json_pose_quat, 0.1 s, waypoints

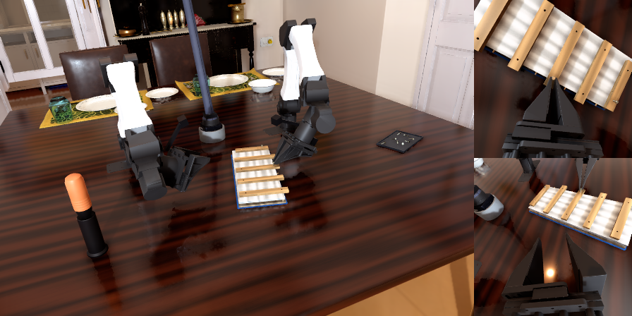R 326 -127 99, -31 81 -50, 94 35 -1, 45. L 353 96 42, -3 -55 -84, -100 -1 4, 6. Camera 1188 -324 542, -84 29 -46, 36 93 -7
{"right": {"position": [0.326, -0.127, 0.099], "rotation": [0.412, -0.497, -0.711, -0.279], "gripper": 0.045}, "left": {"position": [0.353, 0.096, 0.042], "rotation": [0.215, 0.684, -0.671, 0.190], "gripper": 0.006}}

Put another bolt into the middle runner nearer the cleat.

{"right": {"position": [0.327, -0.127, 0.099], "rotation": [0.409, -0.495, -0.713, -0.282]}, "left": {"rotation": [0.213, 0.683, -0.671, 0.192], "gripper": 0.020}}
